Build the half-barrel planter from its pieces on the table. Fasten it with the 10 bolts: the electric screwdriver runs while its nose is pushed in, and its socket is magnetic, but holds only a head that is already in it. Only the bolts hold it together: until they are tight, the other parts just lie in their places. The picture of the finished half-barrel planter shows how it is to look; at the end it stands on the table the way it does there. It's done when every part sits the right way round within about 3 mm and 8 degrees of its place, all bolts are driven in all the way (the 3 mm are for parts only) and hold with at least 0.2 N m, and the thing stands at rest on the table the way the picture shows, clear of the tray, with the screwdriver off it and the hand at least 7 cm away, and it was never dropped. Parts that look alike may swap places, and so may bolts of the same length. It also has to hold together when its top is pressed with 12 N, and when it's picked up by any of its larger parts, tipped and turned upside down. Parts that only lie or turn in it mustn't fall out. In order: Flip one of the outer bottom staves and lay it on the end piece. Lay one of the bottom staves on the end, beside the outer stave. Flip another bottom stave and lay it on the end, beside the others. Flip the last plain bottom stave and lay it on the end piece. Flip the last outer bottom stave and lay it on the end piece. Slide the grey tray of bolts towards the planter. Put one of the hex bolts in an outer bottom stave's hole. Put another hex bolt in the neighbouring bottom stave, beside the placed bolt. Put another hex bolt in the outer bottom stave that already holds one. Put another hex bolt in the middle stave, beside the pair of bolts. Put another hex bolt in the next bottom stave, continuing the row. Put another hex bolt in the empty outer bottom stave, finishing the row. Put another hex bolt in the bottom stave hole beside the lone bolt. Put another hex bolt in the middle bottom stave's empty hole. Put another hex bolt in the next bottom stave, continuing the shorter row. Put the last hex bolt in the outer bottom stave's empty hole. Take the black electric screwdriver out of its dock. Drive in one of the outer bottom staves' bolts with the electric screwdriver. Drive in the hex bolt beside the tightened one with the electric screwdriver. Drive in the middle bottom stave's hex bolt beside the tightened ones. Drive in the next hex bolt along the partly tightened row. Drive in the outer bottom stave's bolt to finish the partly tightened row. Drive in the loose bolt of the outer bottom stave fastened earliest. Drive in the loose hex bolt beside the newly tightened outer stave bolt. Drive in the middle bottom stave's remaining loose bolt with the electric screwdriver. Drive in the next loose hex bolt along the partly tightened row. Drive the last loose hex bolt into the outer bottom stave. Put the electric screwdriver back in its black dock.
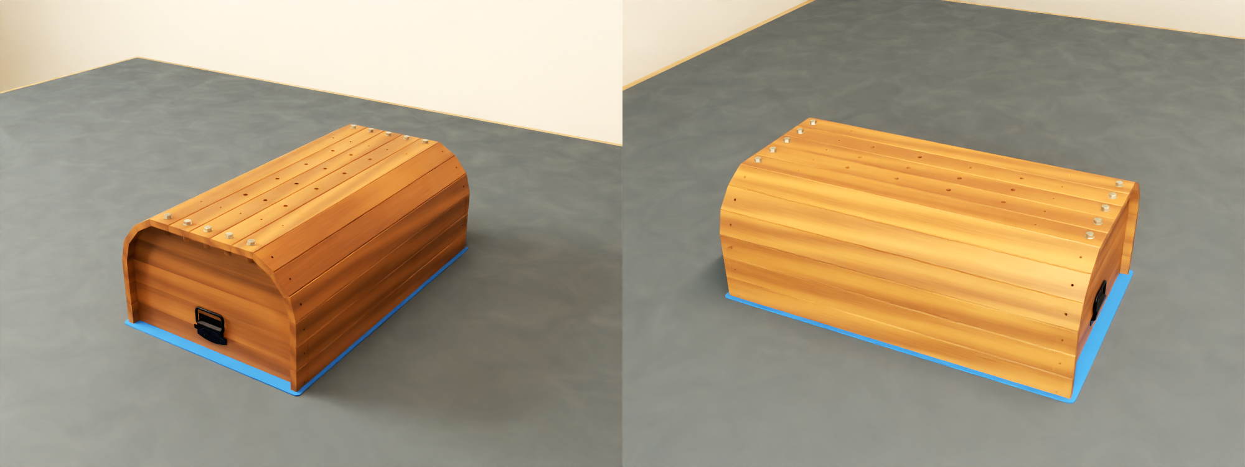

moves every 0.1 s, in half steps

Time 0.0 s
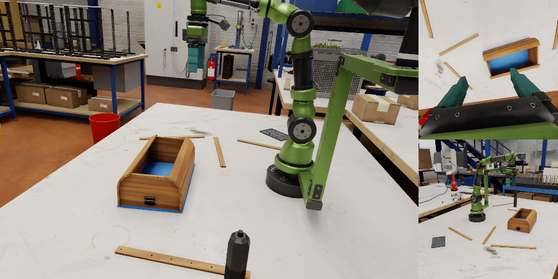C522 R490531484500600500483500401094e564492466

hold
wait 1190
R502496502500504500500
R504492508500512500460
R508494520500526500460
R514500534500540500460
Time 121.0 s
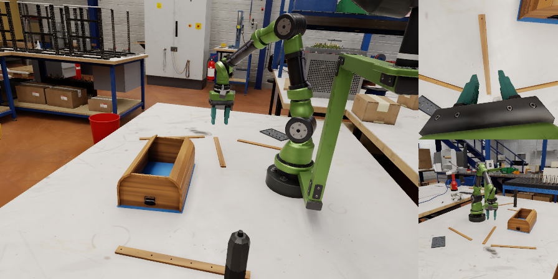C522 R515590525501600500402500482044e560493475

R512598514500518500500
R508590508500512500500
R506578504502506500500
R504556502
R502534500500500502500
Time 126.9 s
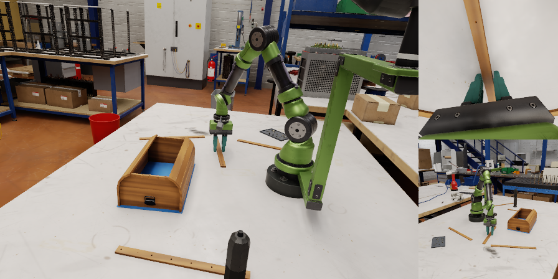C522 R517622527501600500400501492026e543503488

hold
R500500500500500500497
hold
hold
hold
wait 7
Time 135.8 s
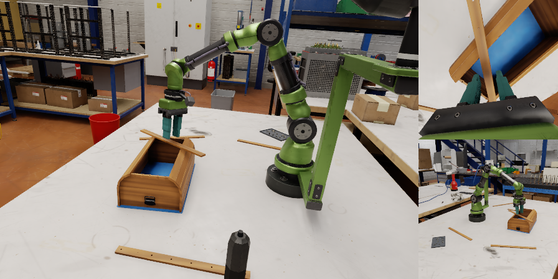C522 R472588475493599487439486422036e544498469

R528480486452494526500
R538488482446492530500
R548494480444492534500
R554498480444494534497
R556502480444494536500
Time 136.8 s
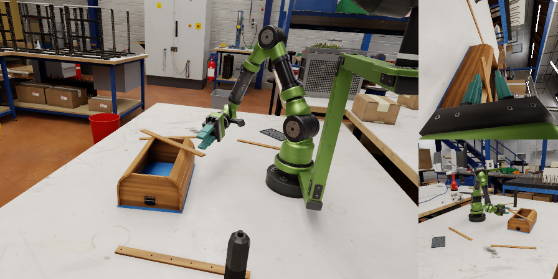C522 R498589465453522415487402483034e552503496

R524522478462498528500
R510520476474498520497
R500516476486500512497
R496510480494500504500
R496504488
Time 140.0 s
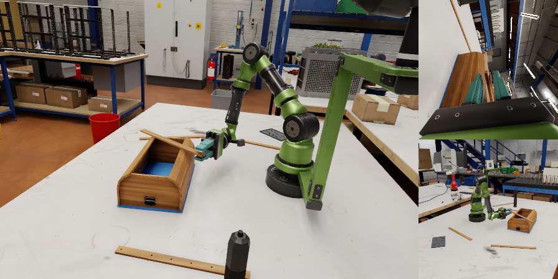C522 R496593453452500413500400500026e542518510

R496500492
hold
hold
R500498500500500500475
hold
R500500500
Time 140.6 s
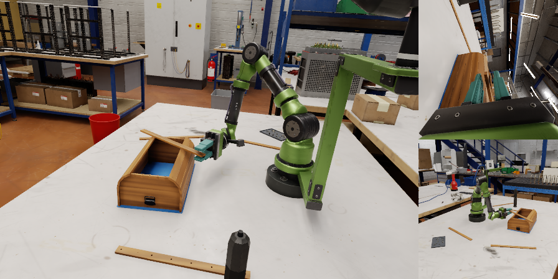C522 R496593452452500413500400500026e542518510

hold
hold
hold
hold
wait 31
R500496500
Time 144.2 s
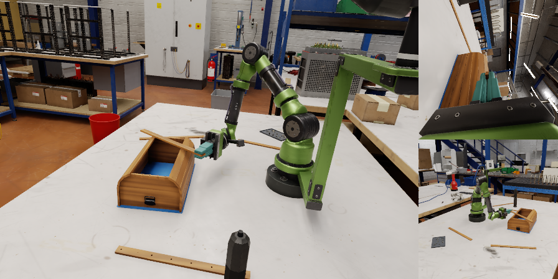C522 R496593452452500413500400500006e542518510

R500490500
R500482500508498504500
R500476500516492508500
R500476500528486514500
R500480500542480520500
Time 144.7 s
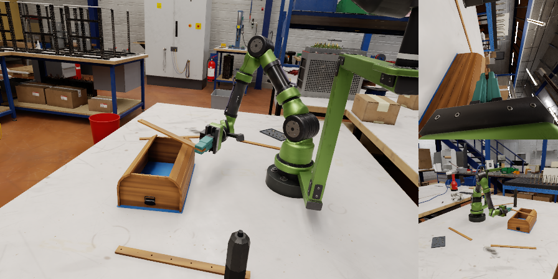C522 R496588452456508410506401488006e546510503

R500484502550476524500
R500488508556474526500
R498490512558474526500
R494490514558476526500
R490490516560478526500
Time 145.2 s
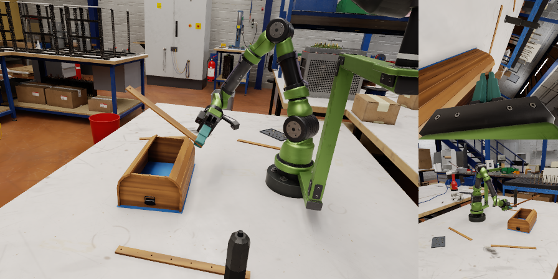C522 R496585454471547416536424445006e556496484

R488488518560480524500
R486488522560482524500
R482490526562482526500
R476488530562484526500
R472486532560486526500
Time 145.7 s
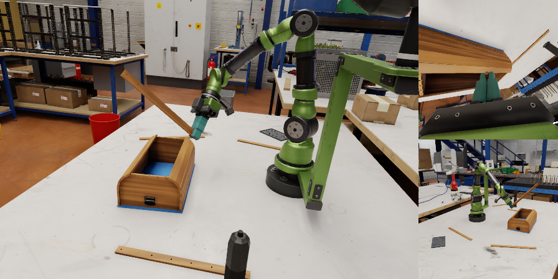C522 R491581461468580450560476424006e569491468

R468486536560486528500
R464486542560486530500
R456484548560488532500
R450482554558490534500
R442480560556488536500
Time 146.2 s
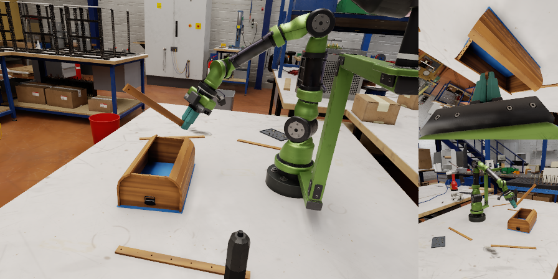C522 R480577473447585494567537436006e576490461

R436484564552488538500
R444488552538490534500
R466494534522494524500
R486500520510498512500
hold
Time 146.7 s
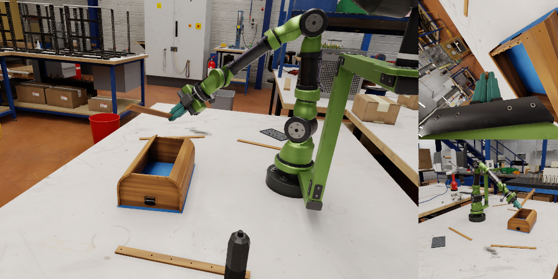C522 R468574485428568513558569457006e572490464

R500500502
hold
hold
R500500500500498500500
hold
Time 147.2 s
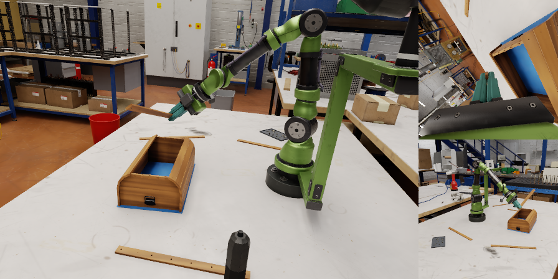C522 R468574485428568513558570458006e572490464

hold
hold
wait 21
R498500500502498502500
R498500502506498502500
R500500504508498502500
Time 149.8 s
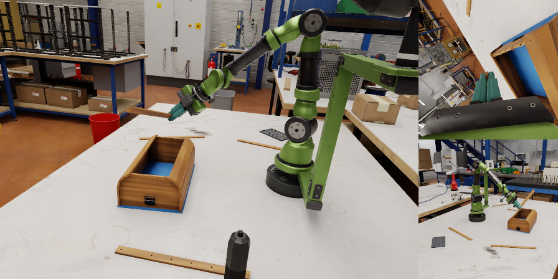C522 R468574486427567514558571460006e572490464

R498500502506496502500
R496498502508496504500
R488498508516490510500e490500494
R482498510522486514500e480502488
R474498516524482518500e466504474
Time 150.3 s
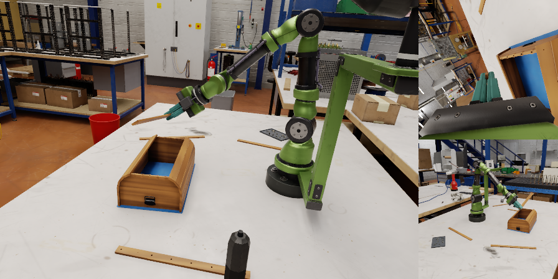C522 R465574487422560517555579474006e570491465

R456500526530474526500
R436502546538464538500
R418508552536452548500
R414514546528442552500e324566483
R430530534510442546500
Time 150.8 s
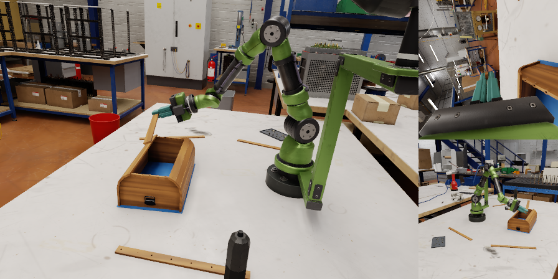C522 R450577498405532503532595504005e546497461

R450544534494448542500
R466546528488456538500
R480544522488464532500
R490542514490472524500
R496536508494482514500
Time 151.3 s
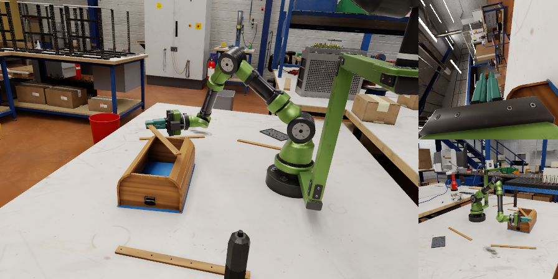C522 R443588503406504467503600501006e520522485

R500530504496492508500
R500522500
R500514500500500500500
R500506498
R500506498
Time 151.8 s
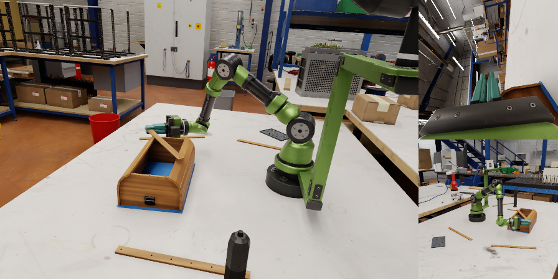C522 R443593503407500464500600499006e517527489

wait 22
R500504500502500500518
hold
hold
hold
hold
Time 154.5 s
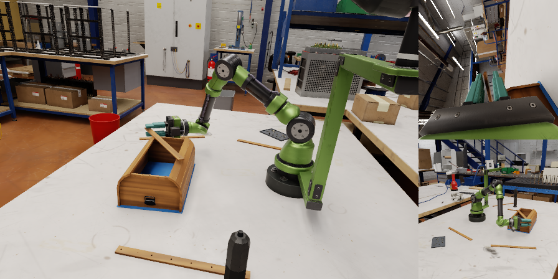C522 R443594503407500464500600499024e517527489

hold
R502500500
R508500502
R516498506
R524496510500504500500
R530490514500510496500
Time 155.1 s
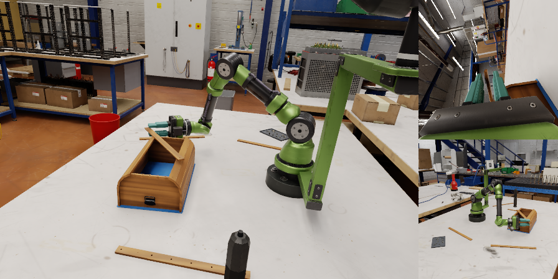C522 R446594504406500465500600500024e518526490

R528474514500520492500
R522460510502532488512
R516448500504542482500
R510442490506544478500
R508444480510538476500
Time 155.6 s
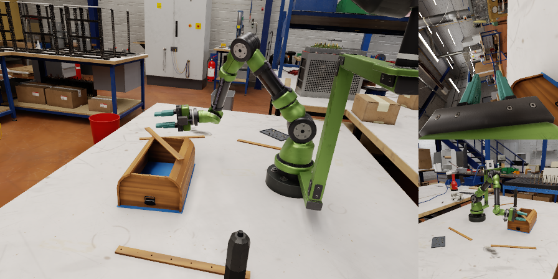C522 R452582505401514495514599500036e530508473

R508450470512530476500
R510460464512520472500
R510472462512512468500
R508478460514506464500
R508484456516502462500
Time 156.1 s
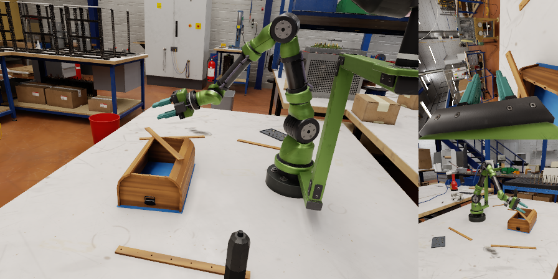C522 R454572495409540515541591509036e555494460

R510492456520496458500
R512500458520492454500
R512506464520492454500
R514508470520492456500
R516514470518488450500
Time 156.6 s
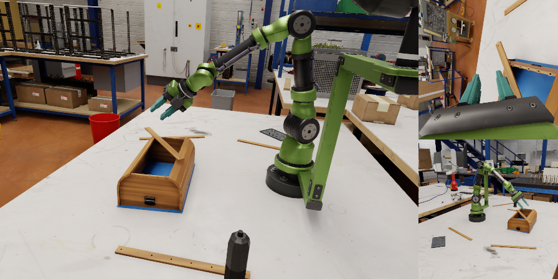C522 R457571485431570521572563527036e563492462

R516522470514484444500
R516528472508480440500
R518532472500480440500
R518536476490480442500
R516538480482480444500
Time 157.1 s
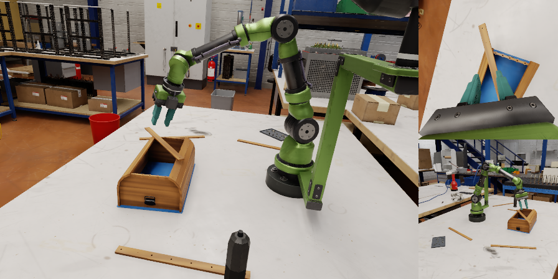C522 R462579477474595515588517544036e549496461

R512538486480484454500
R510534490482488468500
R506526496488492480500
R502518498494496490500
R500510500
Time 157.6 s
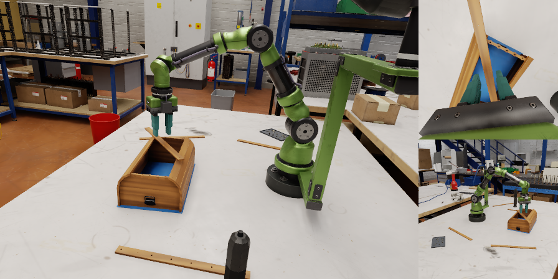C522 R464587475500600500585500552036e536503464

hold
R500500500
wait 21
R500500500500500500497
R500506500500500500496
R500514500498500502509
R500524500498500504500
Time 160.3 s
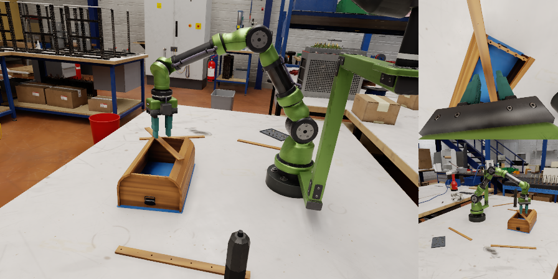C522 R464589475500600499585501552032e536503465

R500530500498500506497
R500526498
R500516500498500502500
R500506500
hold
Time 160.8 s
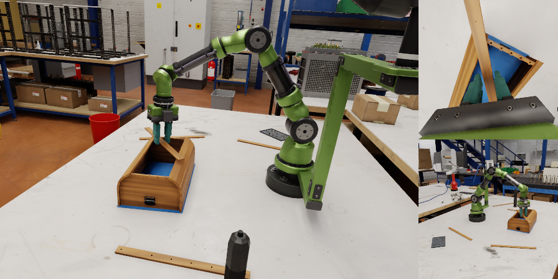C522 R464594475497600498585504552029e535503465

hold
R500500500500500500497
R500500500500500500496
hold
R500500500500500500497
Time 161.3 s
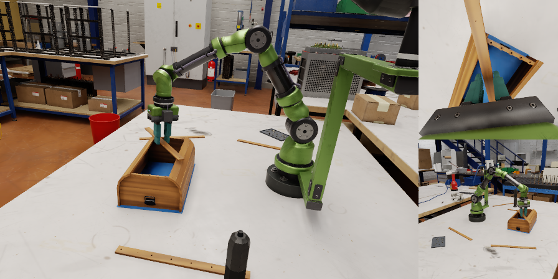C522 R464594475497600498585504552025e535503465

hold
R500500500500500500497
hold
hold
hold
hold
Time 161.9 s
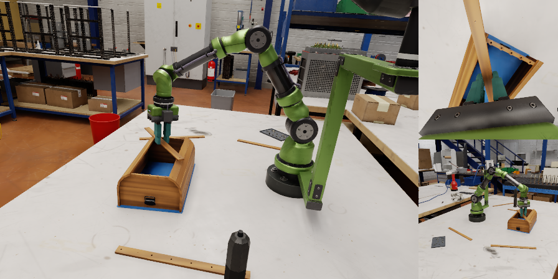C522 R464594475497600498585504552021e535503465

R500500500500500500496
R500500500500500500509
hold
hold
hold
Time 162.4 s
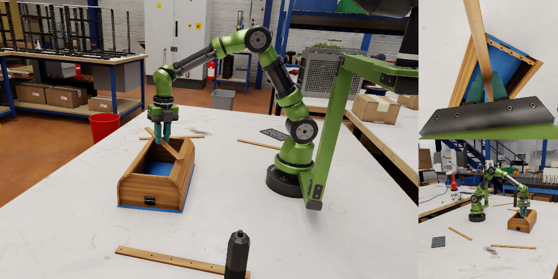C522 R464594475497600498585504552021e535503465

hold
hold
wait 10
R500498500
R498492498500504500500
R494486490500512500500
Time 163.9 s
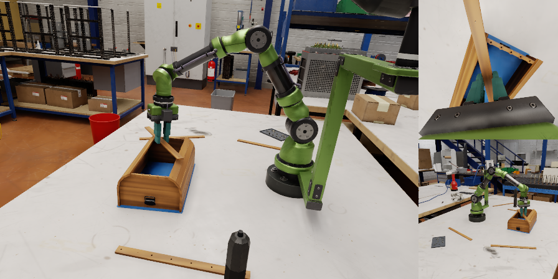C522 R463593474497600498587504550021e535503465

R490480476500524498500
R484480458500540496500
R476490440502554496500
R472500434502556496500
R476510438500550496500
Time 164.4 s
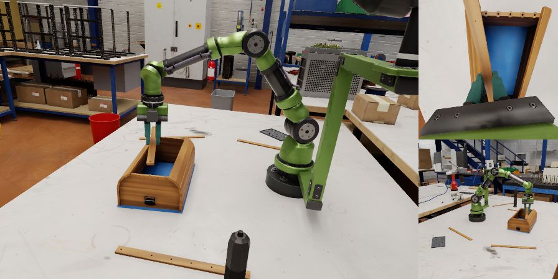C522 R457590460500600500600500510021e532506458

R484516454500538498500e482518468
R492516472500524500500
R496512488500512500500
hold
hold
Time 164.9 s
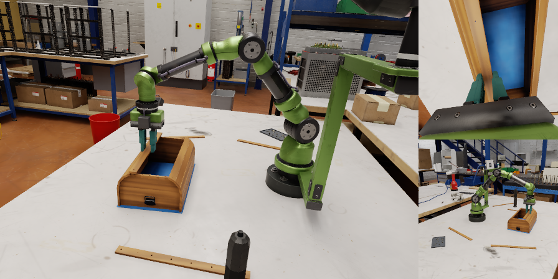C522 R456593455500600500600500494021e529509454

hold
hold
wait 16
R498502500
hold
R500504502
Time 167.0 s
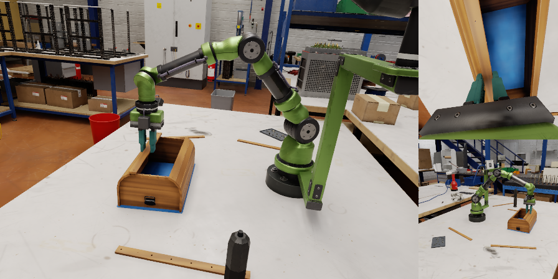C522 R456594455500600500600500494021e528509454

R500506502
R500506500500500500514
R500504498500500500506
hold
hold
R502502500
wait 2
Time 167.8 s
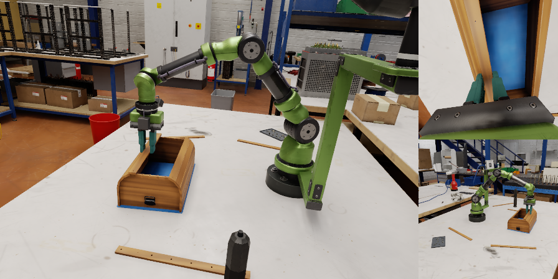C522 R455594455500600500600500494021e528509454

hold
hold
hold
hold
hold
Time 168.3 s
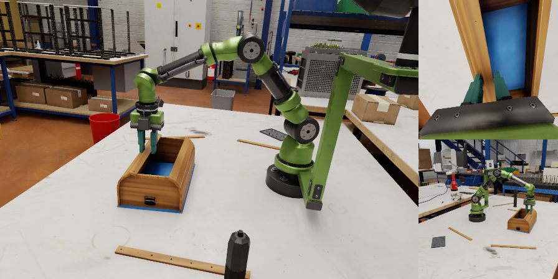C522 R455594455500600500600500494027e528509454

hold
hold
hold
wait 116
R500498500
R500496500
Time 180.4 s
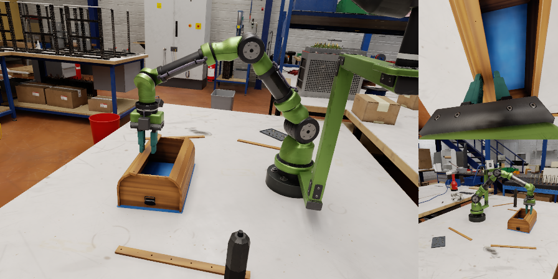C522 R456594455500600500600500494027e528509454

R502496500
hold
R504498500
hold
R504500500
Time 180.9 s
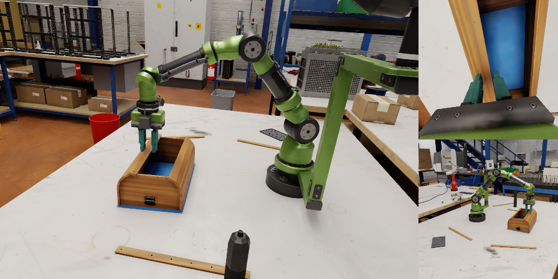C522 R456594455500600500600500494027e529508454

hold
R502500500
R502500502
R502500502
R502500500
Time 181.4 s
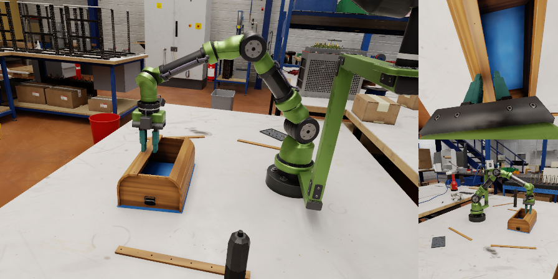C522 R457594456500600500600500494027e529508454

hold
hold
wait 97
R500496500
R500490500
R502480498500496500500
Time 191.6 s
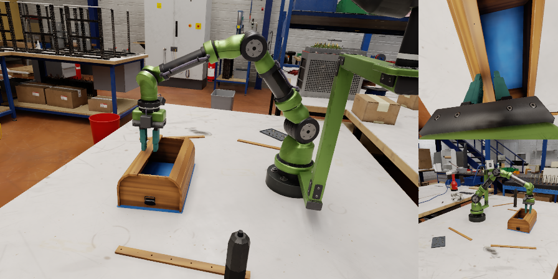C522 R457592455500600500600500494027e530508454

R504466490500490500500
R506458474500478500517
R510460454500466500500
R514468434500458500500
R518482418500452500500
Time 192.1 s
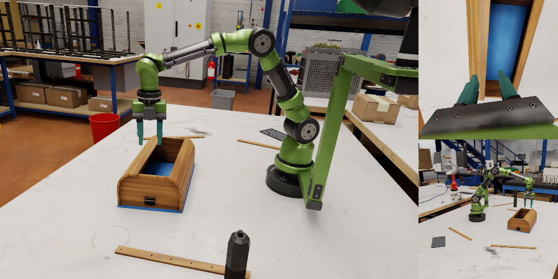C522 R460583443500600500597500523044e534505453

R524492408500454500500
R528500404500458500500
R530504402500460500500
R530510404500464500500
R532516406500466498500
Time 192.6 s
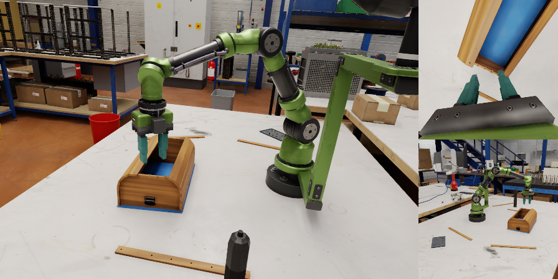C522 R468584417500600500581500558044e537504446

R536520408500466500500e504508464
R538522410500466500500
R538526412500466500500
R538528414500466500500
R540530414498466500500
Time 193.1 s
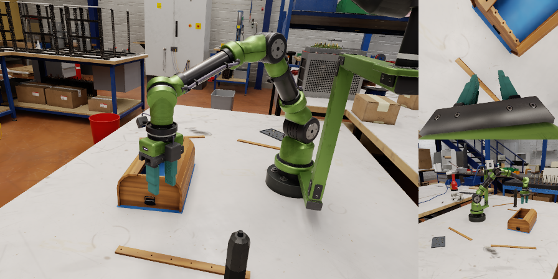C522 R478590392501600501558499581044e537507437

R542536418498464500500
R546542424500460500500
R546550432500460500500
R542560442500464500500
R532564456500470500500
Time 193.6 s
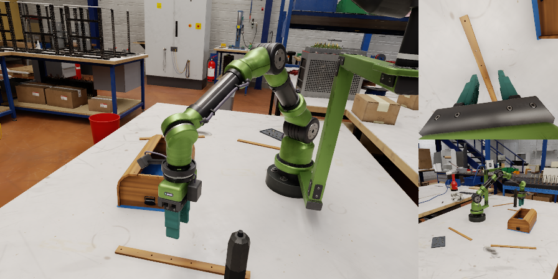C522 R490604373501600501526499597044e536513427

R522562470498478500500
R512552482498488500500
R506534490
R502518496
R500506498500500500500
